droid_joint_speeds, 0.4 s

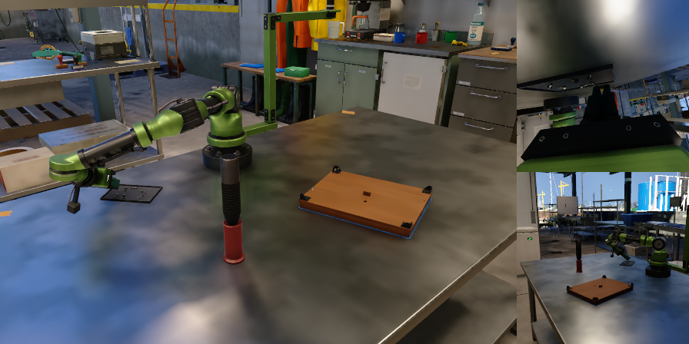R joints 48 82 -67 68 -19 129 77, -10 -392 35, -51 64 -57, -79 -62 0, 6. Camera 1079 -730 534, -71 57 -40, 63 78 -2

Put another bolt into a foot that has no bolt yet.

[-0.76, -0.43, -0.33, 0.82, 0.64, -0.52, 0.09, 1.00]
